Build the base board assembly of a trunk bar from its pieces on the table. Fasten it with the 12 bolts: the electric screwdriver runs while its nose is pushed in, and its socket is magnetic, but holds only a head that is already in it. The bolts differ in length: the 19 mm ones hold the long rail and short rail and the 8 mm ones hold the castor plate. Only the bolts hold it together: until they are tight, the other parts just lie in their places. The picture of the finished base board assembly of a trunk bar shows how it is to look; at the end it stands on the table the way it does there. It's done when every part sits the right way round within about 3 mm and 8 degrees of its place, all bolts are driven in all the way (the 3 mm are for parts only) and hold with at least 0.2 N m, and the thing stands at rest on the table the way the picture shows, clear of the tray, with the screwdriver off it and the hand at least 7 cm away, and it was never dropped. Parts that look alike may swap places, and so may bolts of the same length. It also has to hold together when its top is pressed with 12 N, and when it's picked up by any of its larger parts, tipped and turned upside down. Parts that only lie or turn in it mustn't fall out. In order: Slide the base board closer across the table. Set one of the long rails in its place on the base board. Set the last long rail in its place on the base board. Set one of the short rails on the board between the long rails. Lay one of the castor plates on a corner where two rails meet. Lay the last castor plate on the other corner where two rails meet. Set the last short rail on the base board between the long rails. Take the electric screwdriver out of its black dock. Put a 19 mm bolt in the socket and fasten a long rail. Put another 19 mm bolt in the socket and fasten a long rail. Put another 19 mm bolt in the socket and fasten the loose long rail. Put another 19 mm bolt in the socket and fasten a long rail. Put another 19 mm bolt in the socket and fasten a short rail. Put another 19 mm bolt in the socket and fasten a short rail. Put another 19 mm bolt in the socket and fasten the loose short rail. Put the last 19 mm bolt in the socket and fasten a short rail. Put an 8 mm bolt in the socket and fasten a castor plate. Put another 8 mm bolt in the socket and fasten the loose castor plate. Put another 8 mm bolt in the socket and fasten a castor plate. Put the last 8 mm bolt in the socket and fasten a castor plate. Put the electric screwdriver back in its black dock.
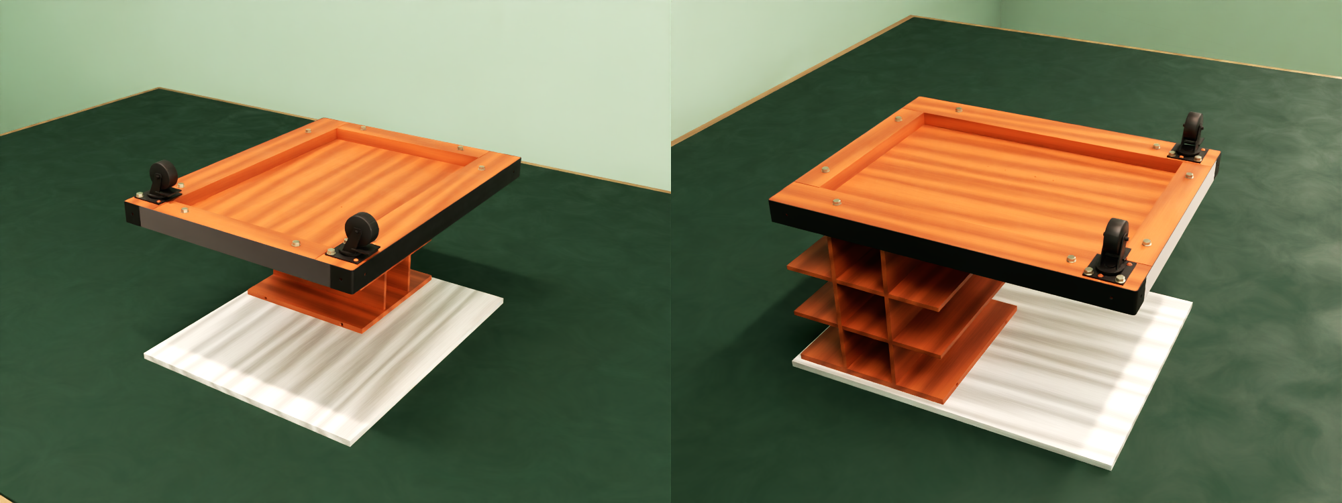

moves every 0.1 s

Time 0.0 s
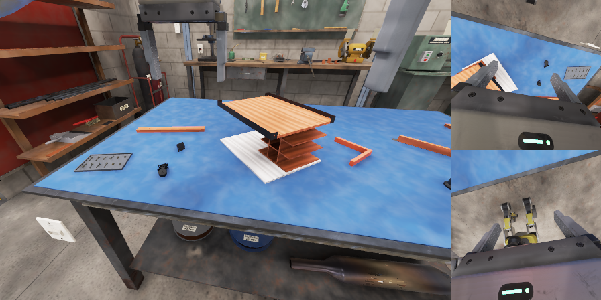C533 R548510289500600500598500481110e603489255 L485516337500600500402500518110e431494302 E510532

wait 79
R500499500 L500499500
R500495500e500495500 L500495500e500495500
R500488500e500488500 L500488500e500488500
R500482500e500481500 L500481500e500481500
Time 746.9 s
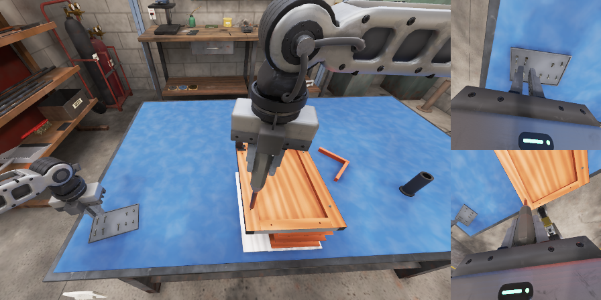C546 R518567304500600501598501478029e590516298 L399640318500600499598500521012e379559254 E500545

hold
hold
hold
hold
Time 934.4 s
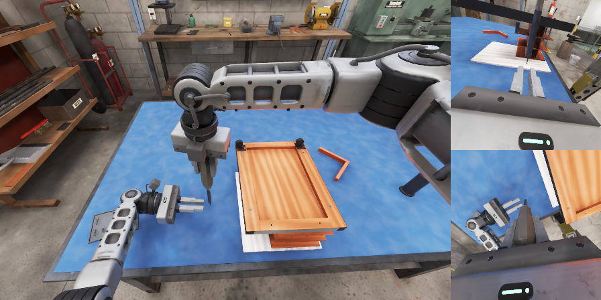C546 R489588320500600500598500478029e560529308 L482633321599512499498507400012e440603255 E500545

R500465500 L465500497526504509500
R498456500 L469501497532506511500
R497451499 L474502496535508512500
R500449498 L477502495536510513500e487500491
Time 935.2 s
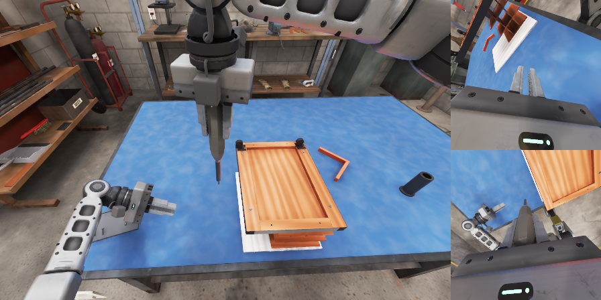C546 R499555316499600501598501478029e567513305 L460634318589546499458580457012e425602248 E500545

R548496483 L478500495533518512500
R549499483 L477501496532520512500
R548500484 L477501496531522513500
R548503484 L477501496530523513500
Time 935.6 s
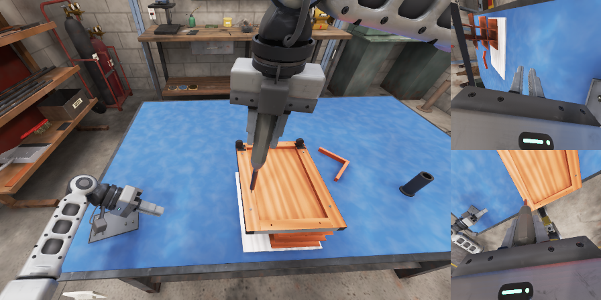C546 R520555309499600501598501478029e587514299 L451635316578562499438578512012e417599245 E500545

R549503483 L477501495529524513500
R549503482e545506470 L477500495527526512500
R549502483 L477500495526527513500
R550500485 L477500496525528513500
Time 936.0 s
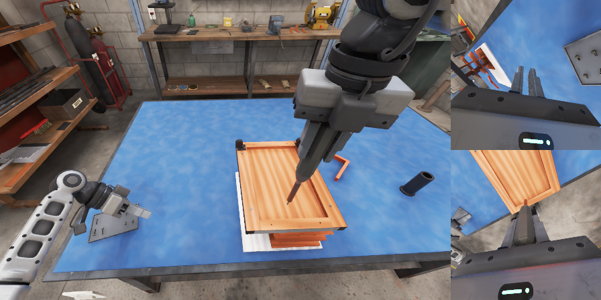C546 R541556302499600501598501478029e607517286 L441634314565576500441551563012e408596243 E500545

R548499485 L477500496523529512500
R544500486 L476501495522530512500
R535500489 L476501494521532513500
R523500492 L476501494519533513500
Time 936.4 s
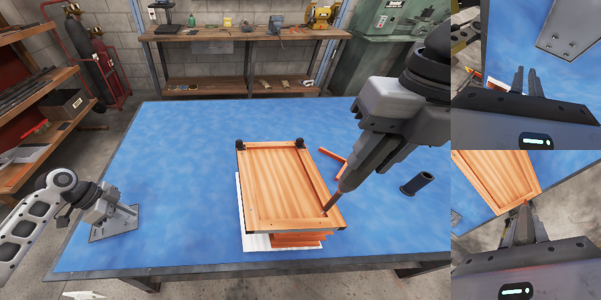C546 R558556296500600501598501478029e620522270 L430634312549587499472517594012e400590241 E500545

R512500496 L476500496518533513500
R505500499 L476500496516534512500
L477499496514535512500e486485498
L476499496513535513500
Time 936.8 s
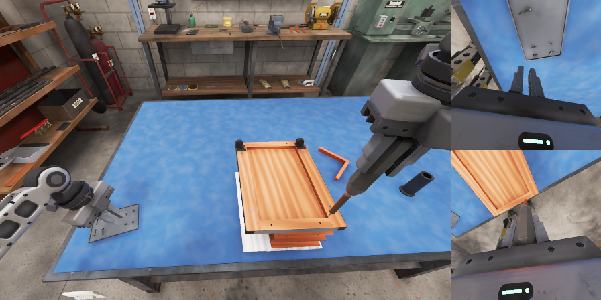C546 R560557296500600500598500478029e622523267 L421635311533595500521493598012e392584239 E500545

L476499496511536513500
L475499495509537513500
L476499496508537512500
L476499495506537513500
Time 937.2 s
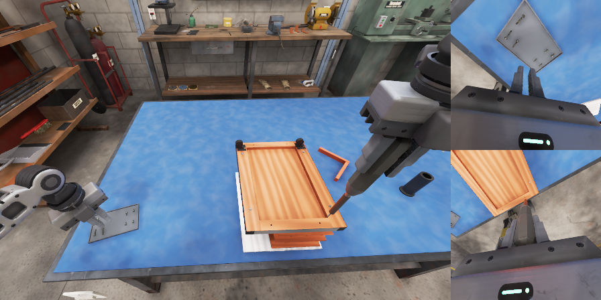C546 R560557296500600500598500478029e622523267 L410635309514599500570490571012e385576239 E500545

L478502495504535512500
L481508496502529510500
L487513498501521507500
L493513499500511504500
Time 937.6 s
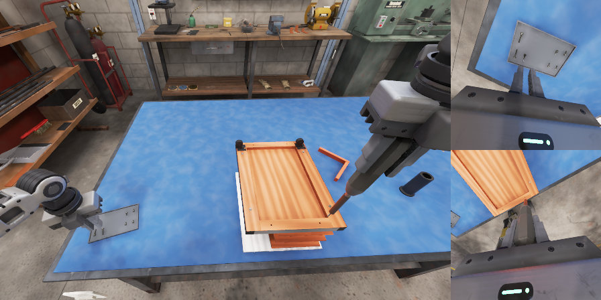C546 R560557296500600500598500478029e622523267 L403638307501600500592499539012e382571239 E500545

L497510499
hold
L500501500500500500500
hold
L500500500
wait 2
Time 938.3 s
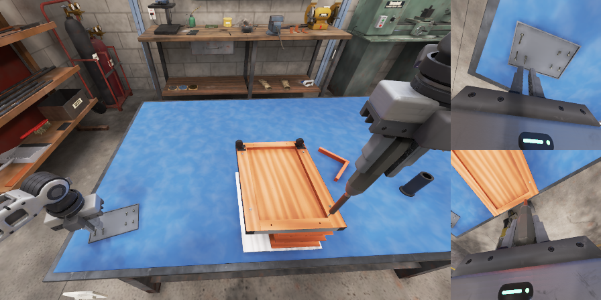C546 R560557296500600500598500478029e622523267 L403640307500600500593500538012e382571239 E500545

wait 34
R499503500
R498510500
R498514500
R499514501
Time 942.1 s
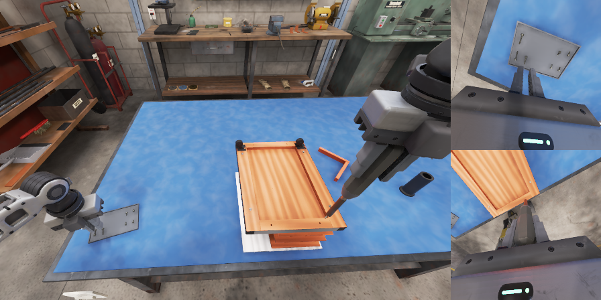C546 R559561296500600500598500478029e622524267 L403640307500600500593500538012e382571239 E500545

R499512501
R498510500
R499508500
R500507500
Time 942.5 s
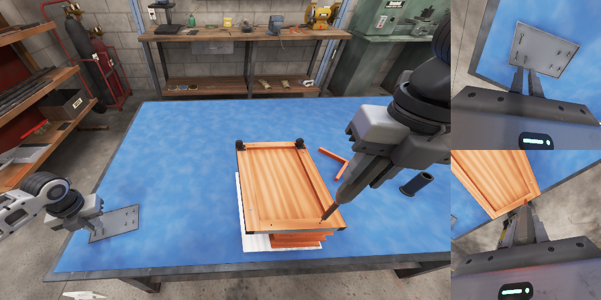C546 R559565296500600500598500478029e623526267 L403640307500600500593500538012e382571239 E500545

R500506500
R500506500
R500505501
R500505502
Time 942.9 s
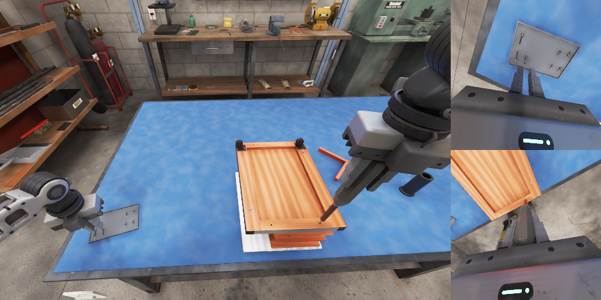C546 R559567296500600501598500478029e623527266 L403640307500600500593500538012e382571239 E500545

hold
hold
hold
hold
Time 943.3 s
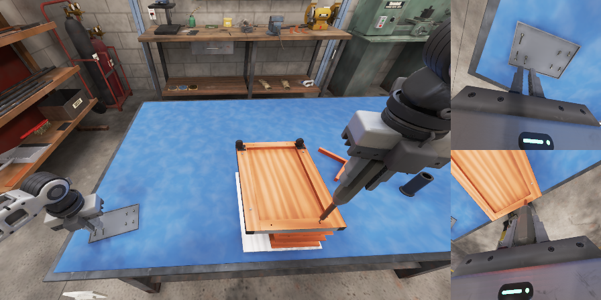C546 R559568297500600501598500478029e623527267 L403640307500600500592500538012e382571239 E500545

hold
hold
hold
hold
